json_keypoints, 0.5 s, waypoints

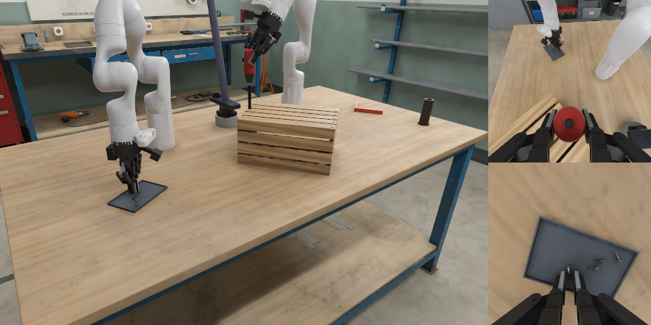R 341 -540 31, 0 0 -100, 76 -65 0, 11. L 286 -83 339, -4 -58 -81, -100 8 0, 37. Camera 1245 -787 534, -73 52 -44, 58 82 0
{"right": {"points": [341.2, -540.2, 150.8, 329.1, -530.0, 30.8, 352.7, -550.4, 30.7]}, "left": {"points": [291.0, -13.8, 436.4, 257.4, -81.0, 338.5, 314.1, -85.4, 338.7]}}

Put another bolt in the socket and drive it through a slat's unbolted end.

{"right": {"points": [341.0, -539.6, 148.2, 328.9, -529.4, 28.2, 352.5, -549.7, 28.1]}, "left": {"points": [290.9, -12.9, 430.2, 262.6, -80.7, 332.4, 309.5, -84.4, 332.8]}}
